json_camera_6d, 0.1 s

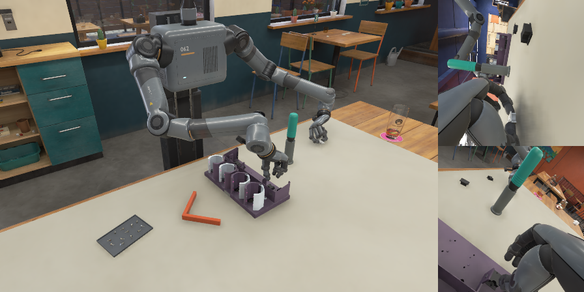R 196 106 1092, 1 86 51, 80 -31 52, 23, tips 17 27 123, 25 66 125, 6 66 125, -13 40 67. L 490 -16 1424, 22 95 -23, 83 -5 56, 3, tips 17 -33 107, 25 -59 109, 6 -45 63, -14 -43 56. Base. Camera 731, -1 -86 -51
{"right": {"position": [0.196, 0.106, 1.092], "rotation": [-0.606, -0.400, 0.688, 0.795, -0.315, 0.518], "gripper": 0.023, "thumb": [0.017, 0.027, 0.123], "index": [0.025, 0.066, 0.125], "middle": [0.006, 0.066, 0.125], "ring": [-0.013, 0.040, 0.067]}, "left": {"position": [0.490, -0.016, 1.424], "rotation": [-0.520, 0.308, 0.797, 0.827, -0.055, 0.560], "gripper": 0.003, "thumb": [0.017, -0.033, 0.107], "index": [0.025, -0.059, 0.109], "middle": [0.006, -0.045, 0.063], "ring": [-0.014, -0.043, 0.056]}, "base": [0.000, 0.000, 0.000]}

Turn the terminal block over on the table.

{"right": {"position": [0.195, 0.106, 1.092], "rotation": [-0.606, -0.399, 0.688, 0.795, -0.315, 0.518], "gripper": 0.023, "thumb": [0.017, 0.027, 0.123], "index": [0.025, 0.067, 0.125], "middle": [0.006, 0.066, 0.125], "ring": [-0.013, 0.041, 0.067]}, "left": {"position": [0.490, -0.024, 1.418], "rotation": [-0.546, 0.294, 0.784, 0.804, -0.079, 0.589], "gripper": 0.000, "thumb": [0.018, -0.036, 0.106], "index": [0.025, -0.055, 0.107], "middle": [0.006, -0.045, 0.063], "ring": [-0.013, -0.043, 0.057]}, "base": [0.000, 0.000, 0.000]}
